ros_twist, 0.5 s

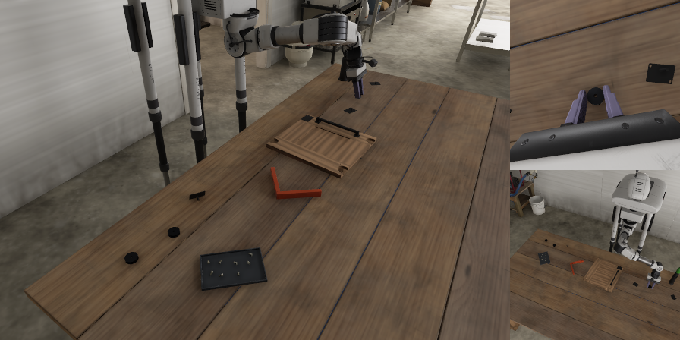R 619 352 27, 30 0 -95, 1 -100 0, 30. Base. Camera 1027 -1084 672, -44 66 -60, 83 56 0

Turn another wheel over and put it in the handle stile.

twist: {linear: {x: -0.008, y: -0.001, z: -0.011}, angular: {x: 0.00, y: -0.67, z: 0.00}}
gripper: {position: 0.025}
cmd_vel: {linear: {x: 0.000, y: 0.000}, angular: {z: 0.000}}
